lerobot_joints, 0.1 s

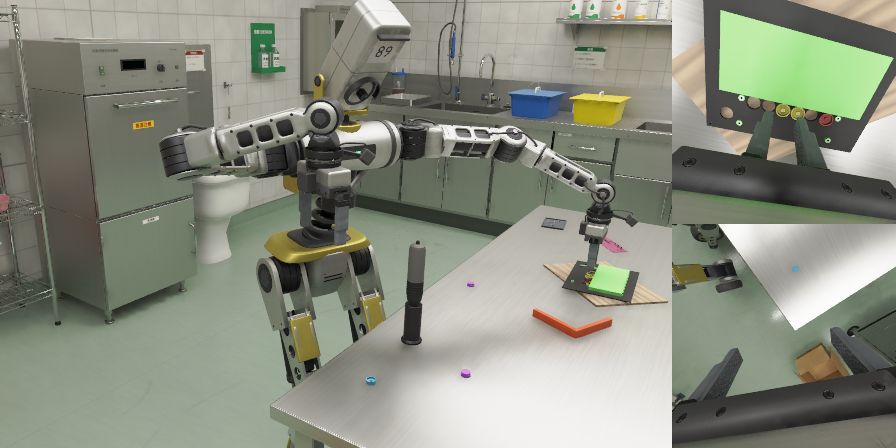R joints 109 60 -86 103 -76 108 -44, 410 -290 1088, 0 0 -100, 100 -1 0, 110. L joints 87 72 -122 44 -65 66 -7, 376 658 818, 0 0 -100, 43 -90 0, 27. Torso joints 397. Base. Camera 1295 -858 1443, -79 53 -31, 55 83 2
{"right_j1.pos": 108.5, "right_j2.pos": 60.3, "right_j3.pos": -85.7, "right_j4.pos": 103.2, "right_j5.pos": -75.8, "right_j6.pos": 107.8, "right_j7.pos": -44.1, "right_grip.pos": 100, "left_j1.pos": 87.4, "left_j2.pos": 71.6, "left_j3.pos": -121.9, "left_j4.pos": 44.5, "left_j5.pos": -64.8, "left_j6.pos": 65.6, "left_j7.pos": -6.7, "left_grip.pos": 24, "t1.pos": 397.3, "forward.pos": 0.0, "left.pos": 0.0, "turn_left.pos": 0.0}

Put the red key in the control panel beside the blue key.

{"right_j1.pos": 108.5, "right_j2.pos": 60.3, "right_j3.pos": -85.7, "right_j4.pos": 103.2, "right_j5.pos": -75.8, "right_j6.pos": 107.8, "right_j7.pos": -44.1, "right_grip.pos": 100, "left_j1.pos": 90.0, "left_j2.pos": 72.9, "left_j3.pos": -121.8, "left_j4.pos": 46.2, "left_j5.pos": -67.0, "left_j6.pos": 67.4, "left_j7.pos": -5.7, "left_grip.pos": 24, "t1.pos": 397.3, "forward.pos": 0.0, "left.pos": -0.1, "turn_left.pos": 0.0}
